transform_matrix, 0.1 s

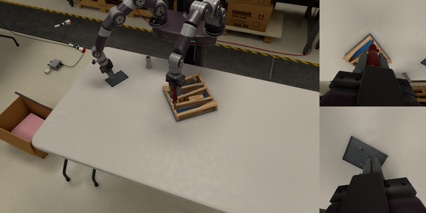R 364 -442 60, -4 29 -96, 99 12 -1, 10. L 552 78 268, 2 -1 -100, -23 -97 0, 34. Base. Camera 1498 349 1372, -58 -23 -78, -32 95 -4
right matrix: -0.115 0.993 -0.041 0.364 0.950 0.122 0.287 -0.442 0.290 -0.006 -0.957 0.060; gripper: 0.010
left matrix: 0.974 -0.226 0.020 0.552 -0.226 -0.974 -0.007 0.078 0.021 0.002 -1.000 0.268; gripper: 0.034
base: 0.000 0.000 0.000

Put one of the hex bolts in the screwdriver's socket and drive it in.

right matrix: -0.115 0.993 -0.039 0.364 0.949 0.121 0.290 -0.443 0.292 -0.004 -0.956 0.060
left matrix: 0.974 -0.226 0.022 0.551 -0.226 -0.974 -0.004 0.077 0.022 -0.001 -1.000 0.270; gripper: 0.025
base: 0.010 0.013 0.000
